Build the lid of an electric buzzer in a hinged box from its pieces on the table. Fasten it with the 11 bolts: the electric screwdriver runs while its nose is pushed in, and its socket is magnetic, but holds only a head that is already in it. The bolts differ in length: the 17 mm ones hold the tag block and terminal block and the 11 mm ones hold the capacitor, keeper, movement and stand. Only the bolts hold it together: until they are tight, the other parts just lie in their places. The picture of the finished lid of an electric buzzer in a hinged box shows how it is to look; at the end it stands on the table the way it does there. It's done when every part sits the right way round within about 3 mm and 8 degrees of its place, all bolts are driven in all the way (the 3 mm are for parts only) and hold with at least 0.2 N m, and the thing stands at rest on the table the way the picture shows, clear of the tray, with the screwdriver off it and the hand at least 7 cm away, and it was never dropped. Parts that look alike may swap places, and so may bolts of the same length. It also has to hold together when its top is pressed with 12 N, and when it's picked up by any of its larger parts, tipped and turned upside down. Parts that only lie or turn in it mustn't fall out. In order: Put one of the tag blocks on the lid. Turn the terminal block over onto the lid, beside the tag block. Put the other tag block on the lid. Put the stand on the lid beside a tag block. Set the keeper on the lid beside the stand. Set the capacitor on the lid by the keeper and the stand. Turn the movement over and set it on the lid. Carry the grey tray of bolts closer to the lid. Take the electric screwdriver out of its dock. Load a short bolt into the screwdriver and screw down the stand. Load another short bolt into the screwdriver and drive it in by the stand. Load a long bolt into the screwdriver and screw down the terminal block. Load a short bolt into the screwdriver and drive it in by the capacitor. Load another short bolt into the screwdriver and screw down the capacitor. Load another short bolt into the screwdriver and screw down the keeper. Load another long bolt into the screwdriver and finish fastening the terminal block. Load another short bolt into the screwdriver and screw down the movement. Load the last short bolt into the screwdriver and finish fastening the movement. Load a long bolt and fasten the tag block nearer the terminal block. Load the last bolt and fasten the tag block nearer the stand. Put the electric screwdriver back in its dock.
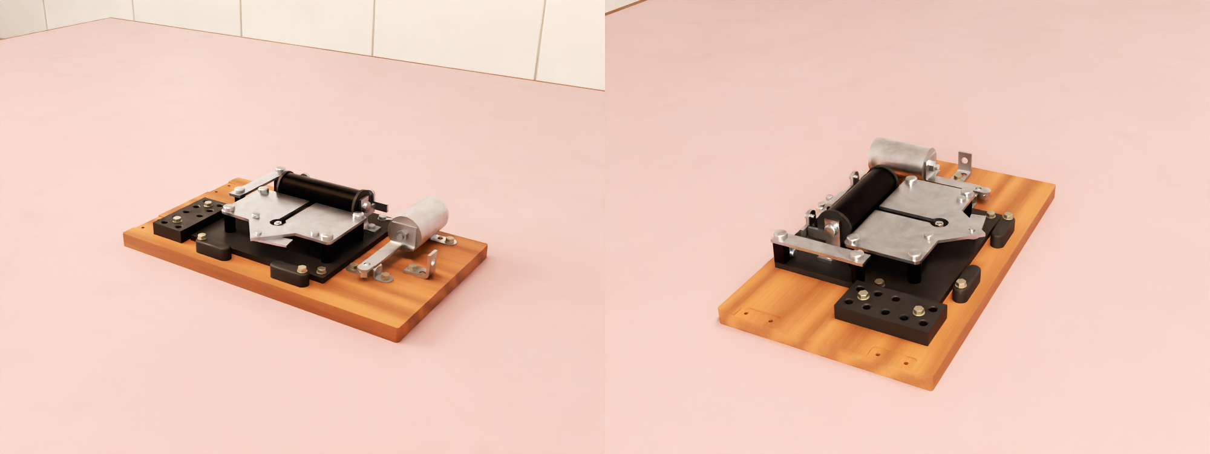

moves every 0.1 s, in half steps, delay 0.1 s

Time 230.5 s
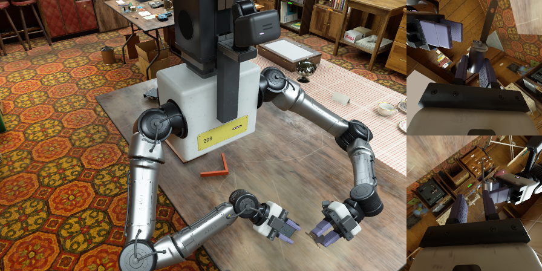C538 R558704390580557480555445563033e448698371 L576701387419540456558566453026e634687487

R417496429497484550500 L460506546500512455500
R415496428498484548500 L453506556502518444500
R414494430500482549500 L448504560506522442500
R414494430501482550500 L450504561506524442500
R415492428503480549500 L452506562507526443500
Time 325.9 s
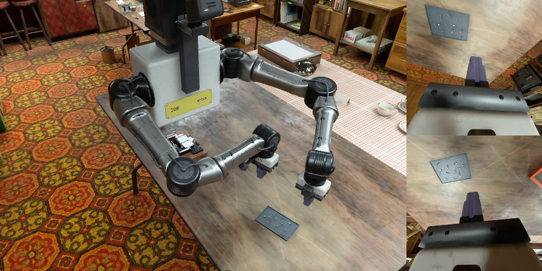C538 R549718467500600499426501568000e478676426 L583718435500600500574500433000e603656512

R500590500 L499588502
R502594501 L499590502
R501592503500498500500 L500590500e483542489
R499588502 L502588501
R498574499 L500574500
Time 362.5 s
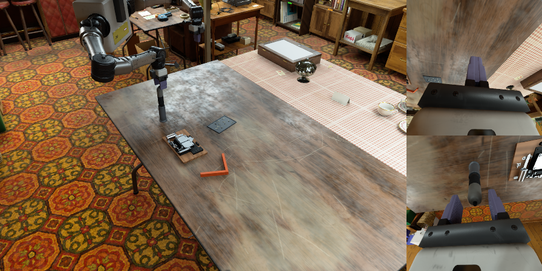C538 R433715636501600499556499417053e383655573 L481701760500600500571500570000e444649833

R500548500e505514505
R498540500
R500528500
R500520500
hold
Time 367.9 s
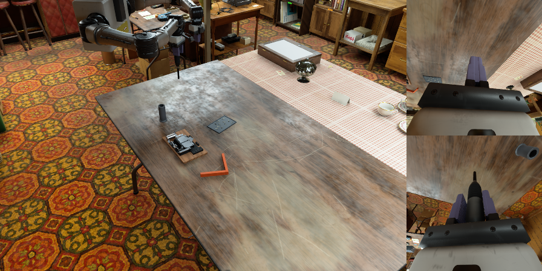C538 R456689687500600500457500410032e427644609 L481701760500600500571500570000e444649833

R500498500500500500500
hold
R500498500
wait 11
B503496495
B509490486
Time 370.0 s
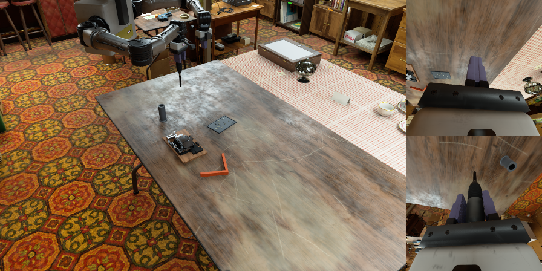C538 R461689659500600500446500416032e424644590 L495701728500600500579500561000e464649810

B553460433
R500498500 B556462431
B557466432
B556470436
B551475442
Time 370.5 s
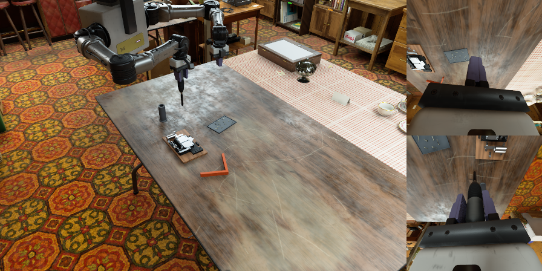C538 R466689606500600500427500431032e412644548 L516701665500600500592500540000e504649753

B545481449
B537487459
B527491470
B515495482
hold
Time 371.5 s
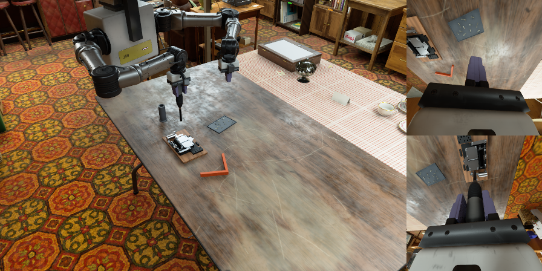C538 R466689575500600500417500444032e402644523 L524701625500600500597500525000e530649707

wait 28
L500500500500500500540
L494518500500494500540
L489542500500484500540
L480570499500476500540
L475588499500468500540
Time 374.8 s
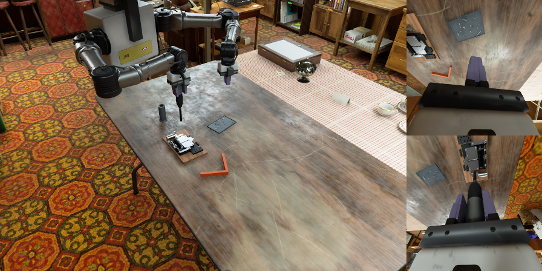C538 R466689575500600500417500444032e402644523 L523706625500600500595500532000e530651706

L469600499500464500540
L469604499500464500540
L470604500500464500540e493546484
L473600501499464499538
L476586501499468499500
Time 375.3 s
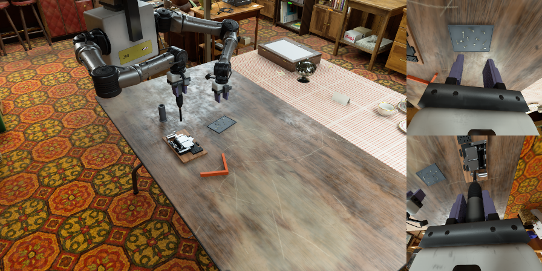C538 R466689575500600500417500444032e402644523 L515733625500600500580500560045e528663703

L482564501500476500500
L492536500500486500500
L499514499
L500502500
hold
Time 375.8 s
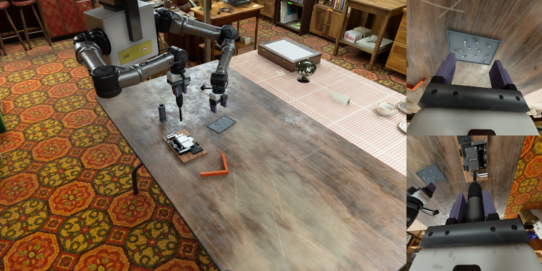C538 R466689575500600500417500444032e402644523 L512745625500600500570500571070e526671701

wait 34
L501502499497502500460
L516510488492508494460
L535524473482516487460
L551538461472522479500
L557550455470526476460
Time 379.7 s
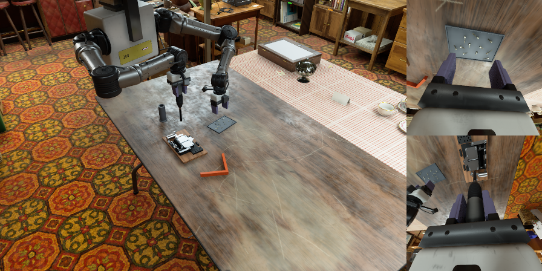C538 R466689575500600500417500444032e402644523 L516747622504600494574501567064e526672701

L544556465478520479460e492524488
L526554478486512488464
L510542490493506493500
L504530499497502497500
L500514500
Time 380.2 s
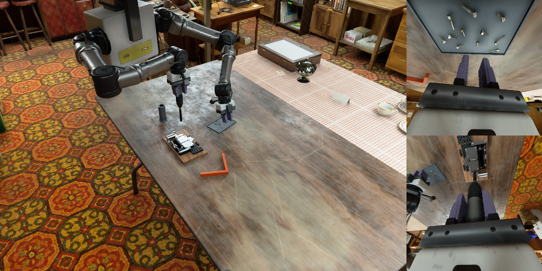C538 R466689575500600500417500444032e402644523 L525760615516596476584500555019e524678699

hold
L500500500
hold
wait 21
L500508500
L500518500
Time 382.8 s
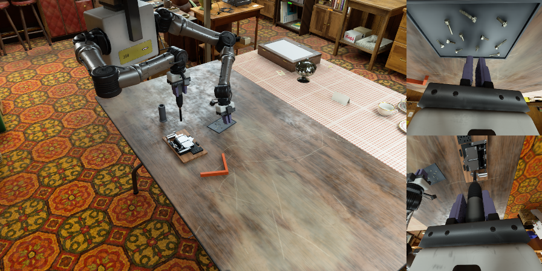C538 R466689575500600500417500444032e402644523 L525762615516596476584500555010e524679698

L500524500
L500520500
L500512500
L501508499
hold
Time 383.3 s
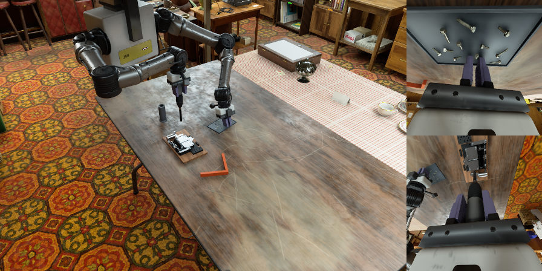C538 R466689575500600500417500444032e402644523 L525766615516596476584500555010e523681697

L500504500500500500491
hold
hold
hold
hold
hold
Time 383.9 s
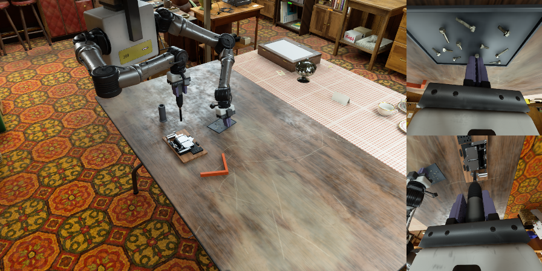C538 R466689575500600500417500444032e402644523 L525766615516596476583500555002e523681697

hold
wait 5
L500500500
L499482499
L499458499499498501500
L493442496495492513500e511470514
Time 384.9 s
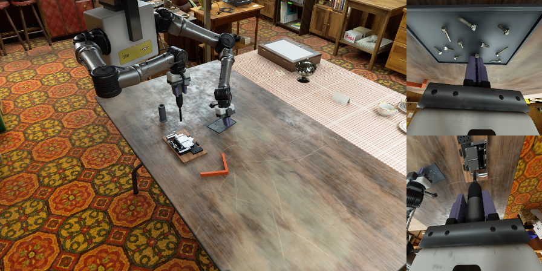C538 R466689575500600500417500444032e402644523 L525764615516596476584500555002e523681698

L485446492492484527500
L474464486489476538500
L469482485490470545500
L467494485491468549500
L467494485494468549500
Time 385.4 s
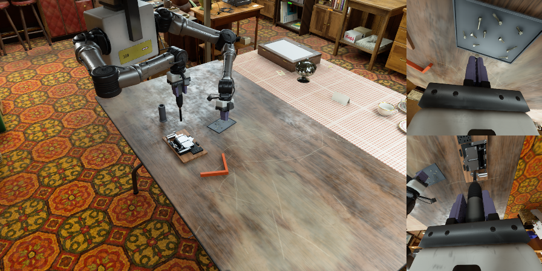C538 R466689575500600500417500444032e402644523 L519754612493595470567527569002e524677701

L465494486497470552500
L467492485500472552500
L468492486503472552500
L467492485505472553500
L468494486510474554500
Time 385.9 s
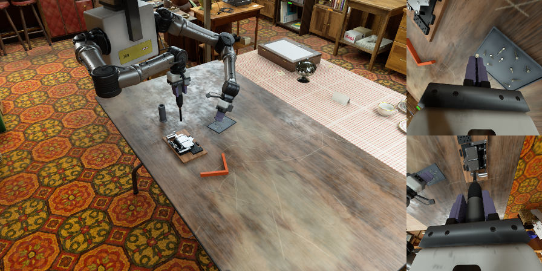C538 R466689575500600500417500444032e402644523 L511752608460584463528550582002e522681701

L468492483512476554500e492522483
L468490486514478553500
L469490488517480553500
L469492488520484553500
L471492486520486550500
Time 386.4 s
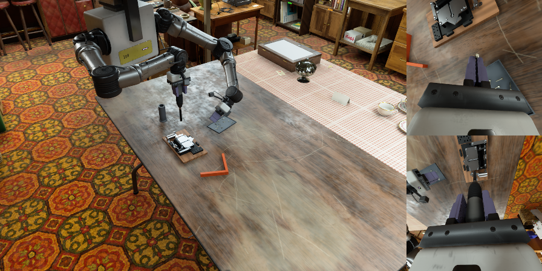C538 R466689575500600500417500444032e402644523 L502750605432562461486541590002e520688697

L475492488517490542500
L482494492513492532500
L492496497508496517500
L497500500
hold
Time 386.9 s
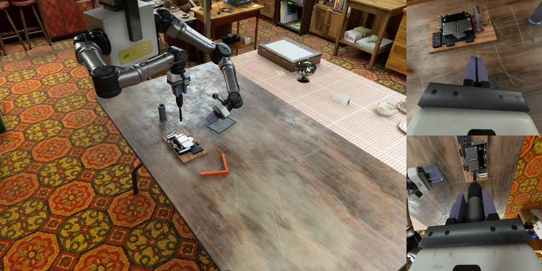C538 R466689575500600500417500444032e402644523 L498749603419545462470524592002e517693693

hold
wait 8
R505500506500502500500
R522502521500508500500
R543506537500514500500 L500500500
R561510553500518500500
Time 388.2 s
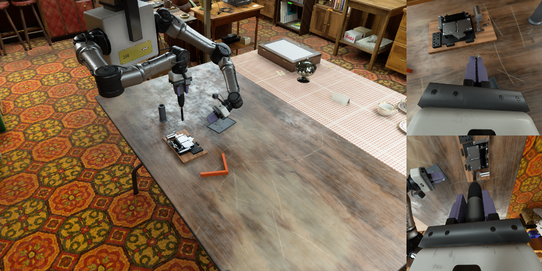C538 R469690577500600500415500447032e404644524 L498749603419546462470524592002e517693693

R569514562500522500500
R571516567500524500500
R573516569500524500500
R573514566500522500500e569504567
R565514557500522500500
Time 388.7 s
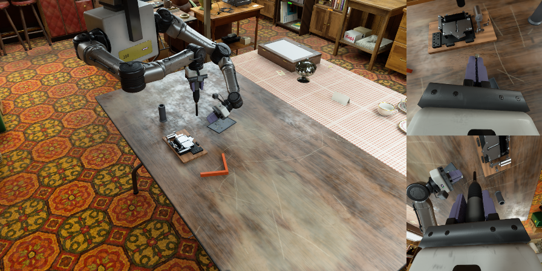C538 R487694594499600500406499465032e423647538 L498749603419546462471524592002e517693693

R548516543500516497500
R532520528501510499500
R518518513500506500500
R507514504
R501508501
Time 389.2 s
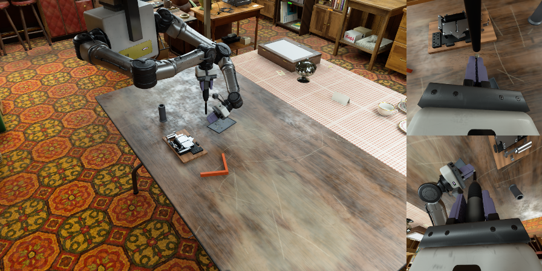C538 R496699602499600500403499476032e433650550 L498749603419546462470524592002e517693693

hold
hold
hold
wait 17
R500502497
R502506496
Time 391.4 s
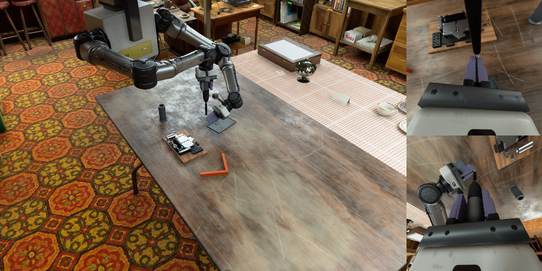C538 R496700602500600500403499476032e433650550 L498749603419546462470524592002e517693693

R502510496 L500498500
R501510499 L500500500
R500506500
R500504500 L500500500
R499502501
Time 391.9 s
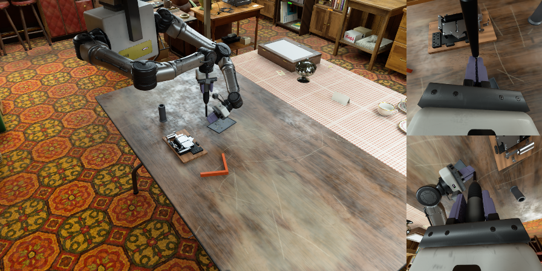C538 R497702602500600500403500476032e433652550 L498749603419546462470524592002e517693693

R498500504
R498500504
R498500504 L500498500501500501500
L500500503515500505500
L500500506528500509500
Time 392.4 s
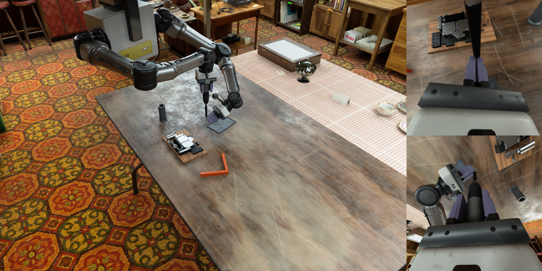C538 R496703603500600499403500476032e433652550 L497749603419546463470523593002e517693693

R500498500 L500500506532500508500
R501498499 L500500506529500508500e508484479
L498498504518500505500
hold
L500500500
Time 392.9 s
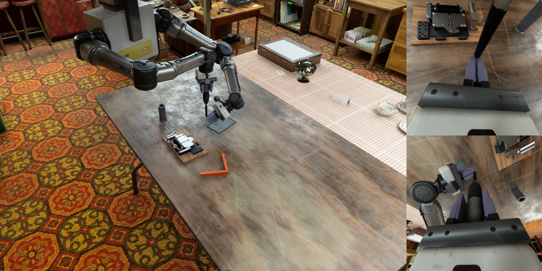C538 R497702602500600500403499476032e433652550 L497749605416548474470500595002e518690688

R500500500
hold
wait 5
R501500501500486500500
R504502502500472500500
R504502502500462500500
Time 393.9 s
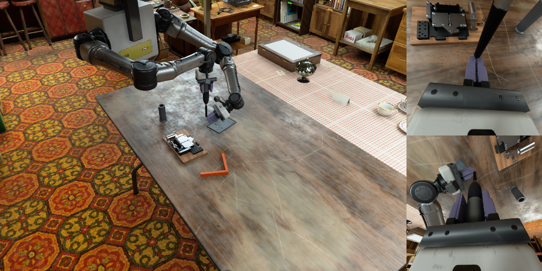C538 R497703602500600499404500472032e433652550 L497749604416548474470500595002e518690688

R504500502501460499500
R504500502501460499500
R504498502501460499500e503492503
R503498503500460500500
R503498503500460500500
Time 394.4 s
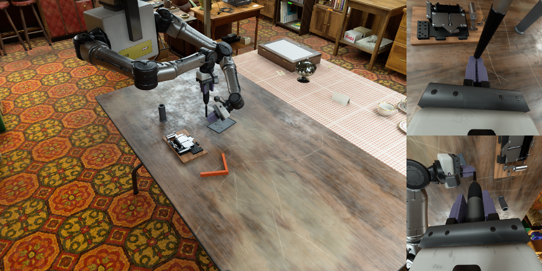C538 R497703603500600500420499441032e434652551 L497749605416548474470500595002e518690688

R503500503501462499500
R503498503501462499500
R503496503500460500500
R503496503500460500500
R503498503501460499500
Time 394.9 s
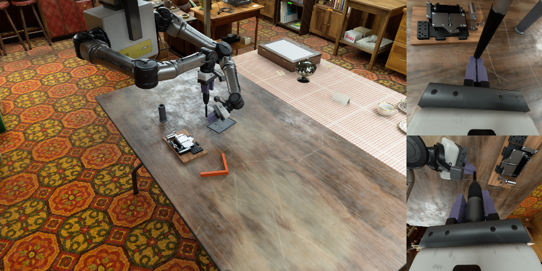C538 R498703604500600499446499416032e435651552 L497749604416548474470500595001e518690688

R501498501501462499500
R501498504500462500500
R501498504500460500500
R503498503500460500500
R501498501501460499500
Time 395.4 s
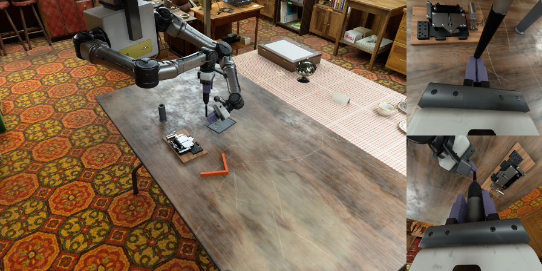C538 R498703605500600499479499402032e435651553 L497749604416548474470500595002e518690688

R500498503501462499500e503492500
R500498503500462500500
hold
R501496499499500499500
R501498499501510499500
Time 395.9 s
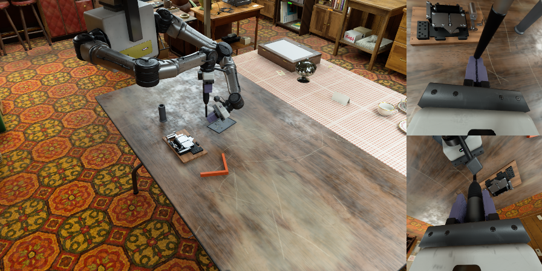C538 R498703605500600499510499401032e435650553 L497749605416548473470500595002e518690688

R500500500500506500500
R500498500
hold
hold
hold
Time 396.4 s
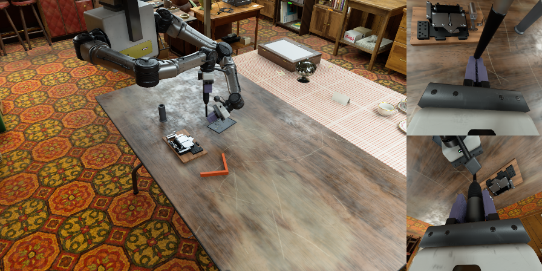C538 R498703605500600499506499400032e435650553 L497749604416548473470500595002e518690688

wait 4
R500498497500512500500
R499496496500528500500
R499494496500538500500
R500494497497540500500
R500496497499540501500
